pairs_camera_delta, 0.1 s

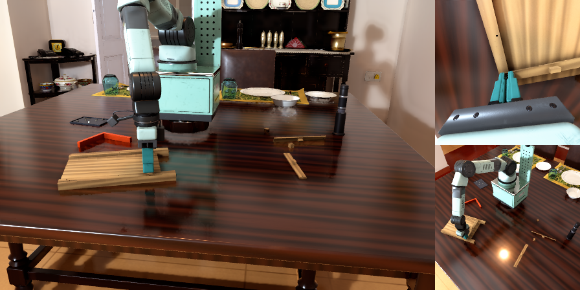R -191 61 1002, -2 95 32, -19 -32 93, 6. Camera 429, 1 -94 -33

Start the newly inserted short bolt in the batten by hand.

position x=-1 y=+1 z=+1 rotation rx=-0.3 ry=+22.2 rz=+7.7 grip=-3
